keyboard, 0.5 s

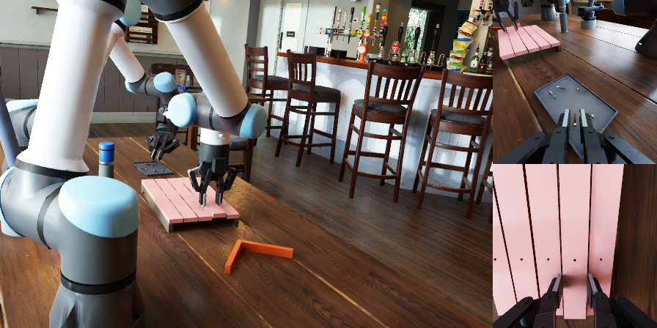R -53 419 1157, 1 100 -1, 91 0 41, 34. L -279 438 1608, -13 56 -82, -99 0 16, 14. Camera 1239, 3 27 96, 100 -10 0

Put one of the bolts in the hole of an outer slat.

R> x10 L> f12 e1 x1
